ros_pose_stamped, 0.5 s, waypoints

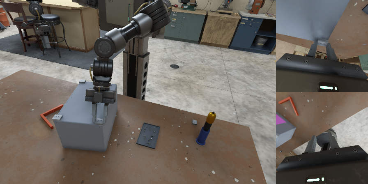R 469 -332 286, 11 21 -97, -19 -96 -23, 39. L 728 320 204, 46 21 -86, -43 90 -1, 30. Base. Camera 1058 660 678, -72 -38 -58, -50 87 5
right_pose: {position: {x: 0.4691, y: -0.3324, z: 0.2863}, orientation: {x: -0.988, y: 0.102, z: -0.043, w: 0.110}}
right_gripper: {position: 0.0394}
left_pose: {position: {x: 0.7280, y: 0.3198, z: 0.2041}, orientation: {x: -0.214, y: 0.940, z: 0.055, w: 0.259}}
left_gripper: {position: 0.0302}
base: {forward: 0.0000, left: 0.0000, turn_left: 0.000}

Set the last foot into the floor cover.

right_pose: {position: {x: 0.4696, y: -0.3321, z: 0.2861}, orientation: {x: -0.988, y: 0.102, z: -0.042, w: 0.110}}
left_pose: {position: {x: 0.7283, y: 0.3203, z: 0.2020}, orientation: {x: -0.214, y: 0.941, z: 0.058, w: 0.255}}
left_gripper: {position: 0.0432}
base: {forward: -0.0001, left: 0.0000, turn_left: 0.000}
